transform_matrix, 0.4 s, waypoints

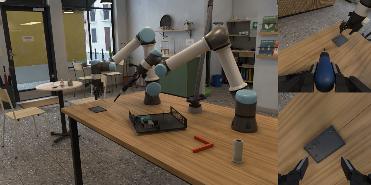R 503 -585 109, 2 -1 -100, -66 -75 0, 75. L 410 -250 258, 45 -52 -72, -64 -75 14, 32. Camera 1423 1109 567, -61 -76 -22, -78 63 -3
right matrix: 0.752 -0.659 0.019 0.503 -0.659 -0.752 -0.011 -0.585 0.022 -0.005 -1.000 0.109; gripper: 0.075
left matrix: 0.619 -0.644 0.450 0.410 -0.401 -0.752 -0.523 -0.250 0.675 0.144 -0.724 0.258; gripper: 0.032

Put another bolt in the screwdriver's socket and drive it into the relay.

right matrix: 0.384 -0.918 0.103 0.512 -0.915 -0.393 -0.094 -0.604 0.127 -0.058 -0.990 0.098; gripper: 0.055
left matrix: 0.618 -0.644 0.451 0.410 -0.399 -0.751 -0.525 -0.250 0.678 0.144 -0.721 0.259; gripper: 0.000
